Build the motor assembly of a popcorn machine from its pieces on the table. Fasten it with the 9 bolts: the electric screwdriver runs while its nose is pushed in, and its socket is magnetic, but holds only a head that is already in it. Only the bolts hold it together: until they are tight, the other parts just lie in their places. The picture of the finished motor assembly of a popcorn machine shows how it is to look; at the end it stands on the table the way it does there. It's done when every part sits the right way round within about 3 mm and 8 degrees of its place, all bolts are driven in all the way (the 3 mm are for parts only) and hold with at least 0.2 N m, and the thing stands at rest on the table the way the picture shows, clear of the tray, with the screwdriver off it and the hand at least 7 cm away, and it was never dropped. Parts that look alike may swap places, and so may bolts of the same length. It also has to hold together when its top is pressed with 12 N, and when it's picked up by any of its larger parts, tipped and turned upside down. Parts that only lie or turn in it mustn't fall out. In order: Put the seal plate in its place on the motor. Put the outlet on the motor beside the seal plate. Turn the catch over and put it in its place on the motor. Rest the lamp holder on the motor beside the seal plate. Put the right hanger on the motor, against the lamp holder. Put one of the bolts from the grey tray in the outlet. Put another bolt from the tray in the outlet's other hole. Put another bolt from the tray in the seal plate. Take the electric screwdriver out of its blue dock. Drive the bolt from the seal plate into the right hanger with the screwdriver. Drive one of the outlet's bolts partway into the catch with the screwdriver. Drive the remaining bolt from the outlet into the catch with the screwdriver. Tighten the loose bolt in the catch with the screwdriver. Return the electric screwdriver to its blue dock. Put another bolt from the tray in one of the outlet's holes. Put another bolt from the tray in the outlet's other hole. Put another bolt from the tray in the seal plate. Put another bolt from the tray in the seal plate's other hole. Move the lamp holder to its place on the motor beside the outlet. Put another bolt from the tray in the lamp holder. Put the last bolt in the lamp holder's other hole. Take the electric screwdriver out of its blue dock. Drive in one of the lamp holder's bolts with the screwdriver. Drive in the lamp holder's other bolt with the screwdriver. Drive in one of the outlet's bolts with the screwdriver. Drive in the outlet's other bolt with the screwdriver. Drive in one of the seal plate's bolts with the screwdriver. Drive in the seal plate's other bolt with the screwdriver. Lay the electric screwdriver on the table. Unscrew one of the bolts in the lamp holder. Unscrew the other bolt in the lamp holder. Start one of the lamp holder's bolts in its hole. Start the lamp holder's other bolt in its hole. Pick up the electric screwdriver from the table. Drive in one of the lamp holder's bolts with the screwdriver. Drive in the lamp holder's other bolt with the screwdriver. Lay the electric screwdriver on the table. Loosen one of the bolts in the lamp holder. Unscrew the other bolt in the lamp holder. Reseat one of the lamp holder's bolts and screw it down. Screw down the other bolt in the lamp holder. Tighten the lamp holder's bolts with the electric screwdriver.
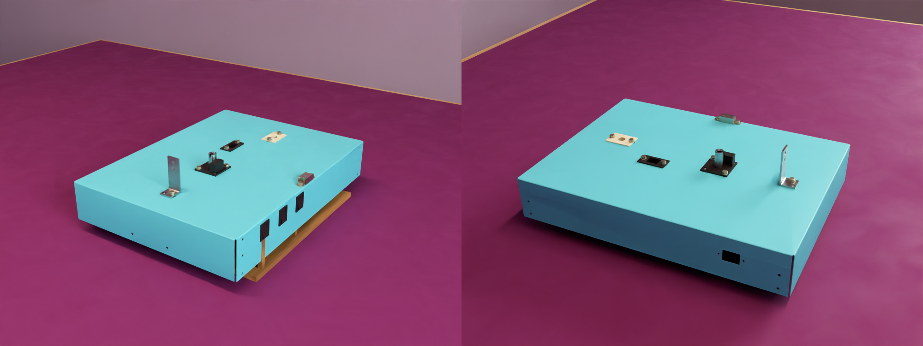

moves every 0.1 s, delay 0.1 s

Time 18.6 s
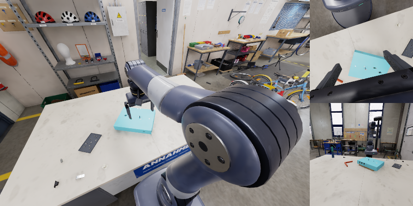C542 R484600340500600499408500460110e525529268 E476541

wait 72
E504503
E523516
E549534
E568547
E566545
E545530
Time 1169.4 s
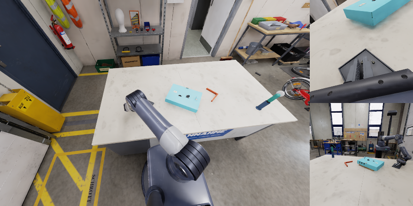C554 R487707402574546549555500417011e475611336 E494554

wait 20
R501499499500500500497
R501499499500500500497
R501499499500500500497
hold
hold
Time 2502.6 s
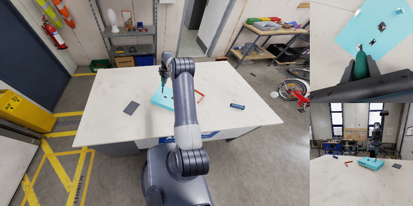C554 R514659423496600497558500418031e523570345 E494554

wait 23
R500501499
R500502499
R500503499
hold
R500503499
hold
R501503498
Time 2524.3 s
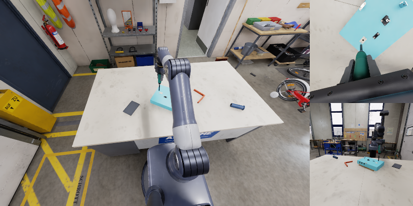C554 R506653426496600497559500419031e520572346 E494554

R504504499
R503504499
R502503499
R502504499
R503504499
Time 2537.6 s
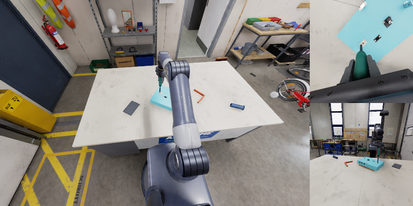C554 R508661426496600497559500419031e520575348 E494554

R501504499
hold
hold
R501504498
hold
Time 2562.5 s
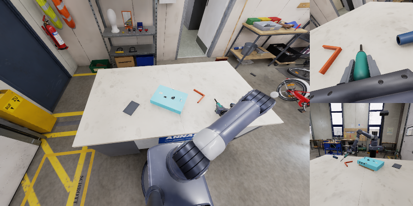C553 R643697384521545587597501475031e604593314 E494554

R499501498
R499503497
R499505496499500500500
R498505496
R498505497
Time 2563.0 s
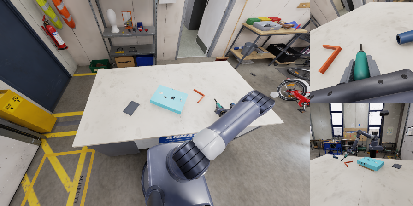C553 R643699383521545587597501476031e604594313 E494554

R498504497
R499504498
R499505498
R499505498
R499505498
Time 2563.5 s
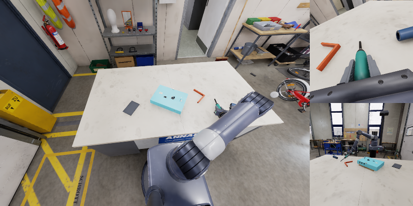C553 R643702382522545587597501475031e605597313 E494554

R499504498
R499504498
R499504498
R499505498
R499505498
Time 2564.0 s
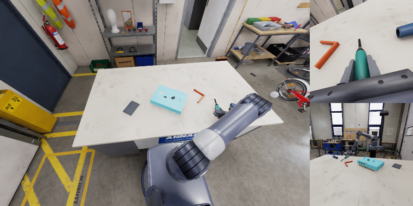C553 R642704381521545587597501475031e606598313 E494554

R499504499
R499504499
R499505499
R500505498
R500505498
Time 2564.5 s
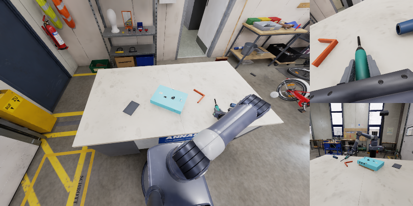C553 R642707380522545587597501475031e606601313 E494554

R499504498
R499503499
R499504499
R499504499
R498504499
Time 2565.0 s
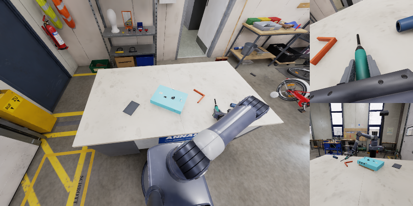C553 R642709380522545587597501475031e607603313 E494554

R499504500
hold
hold
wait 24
R500503500499500500525
hold
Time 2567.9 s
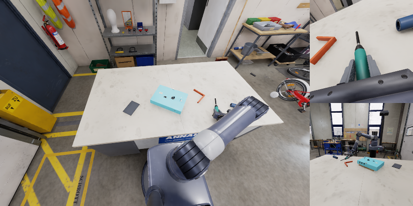C553 R642710380522545587597501475031e607604314 E494554

hold
hold
R499499500
hold
hold
hold
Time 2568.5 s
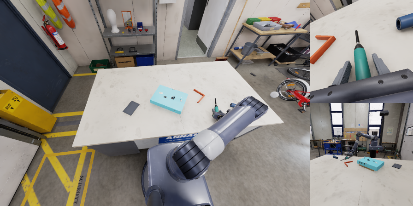C553 R642711380522546586597501475056e607604314 E494554

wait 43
R499496499
R499485497
R498474494
R498463492
R494458494500498500504
R483458500498493499500
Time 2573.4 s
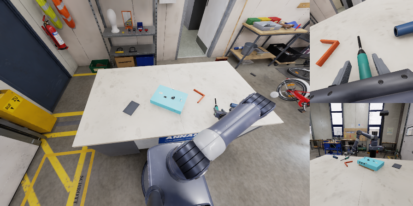C553 R642698377522546586597501475057e604589310 E494554

R472462506496487497500
R461471511494482496500
R455479513493478495500
R452485514492476494500
R451489513491476493505
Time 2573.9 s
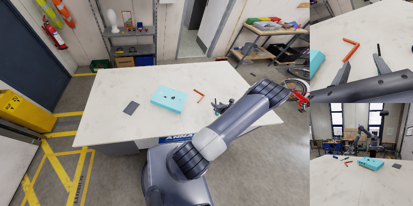C553 R623682382499554584600493506060e594572312 E494554

R453492511490476492500
R456494509491476491500
R459495510491476490500
R461496510491477489500
R463496509492477488500
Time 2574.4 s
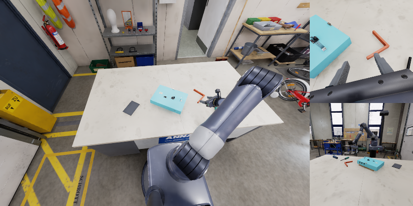C553 R600678387476569569586483547065e584565316 E494554

R464496508493477488500
R465496508493478487500
R466497508493478486500
R466498508494478486500
R466499508495478485500
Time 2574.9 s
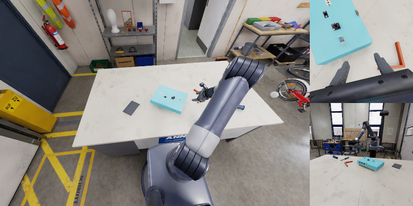C554 R579677393471585543548474584065e567559324 E494554

R468500509495479485500
R469499510496479484500
R469499511497478484500
R469499511497478484500
R469499510498479484500
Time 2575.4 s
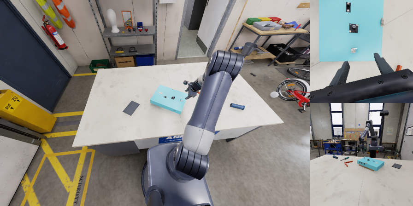C554 R563677397482594528507473596065e555558328 E494554

R468499509500479484500
R467499511501478483500
R466500513501478484500
R465501513501479484500
R463502513502479484500
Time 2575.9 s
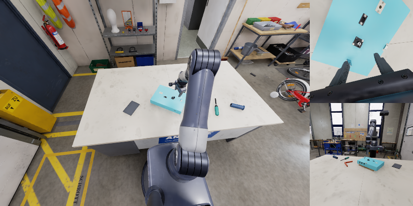C554 R544676408502597524460479589065e537557336 E494554

R461502514503478485500
R461503516504478486500
R460505516505478486500
R459506516506479487500
R460506516506481488500
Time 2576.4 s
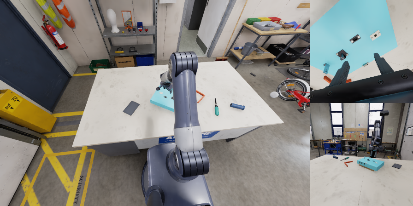C554 R520678417519591536420494560065e516563340 E494554

R467509514505485491500
R482517508503492495500
R495524501
R500523498
R501517498500500501500
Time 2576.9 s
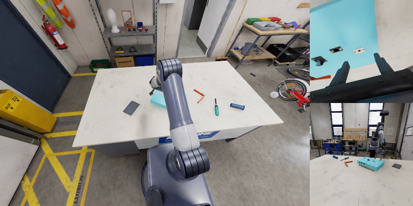C554 R509688422522587545410500544065e509572344 E494554

R501508499
hold
hold
hold
hold
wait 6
